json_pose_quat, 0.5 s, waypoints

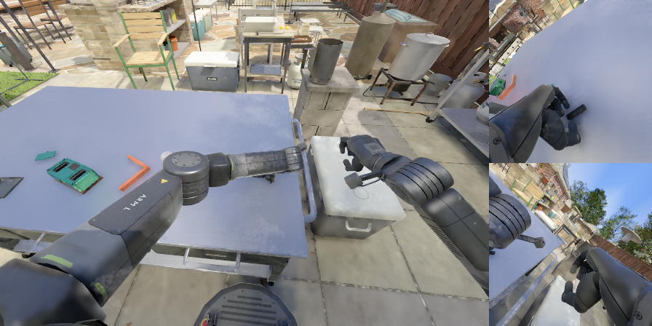R 513 -256 187, 46 1 -89, 86 22 46, 7, tips 18 31 106, 18 64 108, 7 44 74, -10 40 66, -21 39 60. L 558 -20 0, 0 1 -100, -62 -78 -1, 16, tips 17 -25 106, 17 -69 108, 6 -44 74, -10 -40 66, -21 -39 59. Base. Head 6 45. Camera 104 6 593, 66 7 -75, 10 -99 -1
{"right": {"position": [0.513, -0.256, 0.187], "rotation": [0.183, 0.607, 0.758, 0.154], "gripper": 0.007, "thumb": [0.018, 0.031, 0.106], "index": [0.018, 0.064, 0.108], "middle": [0.007, 0.044, 0.074], "ring": [-0.010, 0.040, 0.066], "little": [-0.021, 0.039, 0.060]}, "left": {"position": [0.558, -0.020, 0.000], "rotation": [0.004, -0.944, 0.331, 0.000], "gripper": 0.016, "thumb": [0.017, -0.025, 0.106], "index": [0.017, -0.069, 0.108], "middle": [0.006, -0.044, 0.074], "ring": [-0.010, -0.040, 0.066], "little": [-0.021, -0.039, 0.059]}, "base": [0.000, 0.000, 0.000], "head": [0.100, 0.782]}

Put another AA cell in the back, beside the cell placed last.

{"right": {"gripper": 0.008, "index": [0.019, 0.063, 0.108], "little": [-0.021, 0.040, 0.060]}, "left": {"gripper": 0.006, "thumb": [0.018, -0.030, 0.106], "index": [0.018, -0.059, 0.108]}}
